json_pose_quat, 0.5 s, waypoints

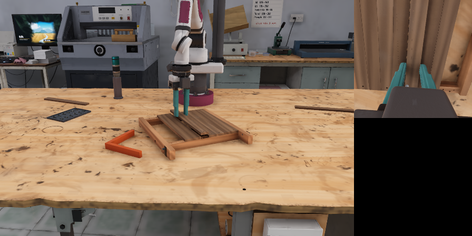R 337 -59 54, 0 -1 -100, 43 -90 1, 26. Camera 1349 -32 384, -94 -4 -33, -4 100 -1
{"arm": {"position": [0.337, -0.059, 0.054], "rotation": [0.006, 0.976, 0.218, 0.001], "gripper": 0.026}}

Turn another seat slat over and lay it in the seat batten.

{"arm": {"position": [0.337, -0.059, 0.048], "rotation": [0.047, 0.975, 0.217, 0.011], "gripper": 0.020}}
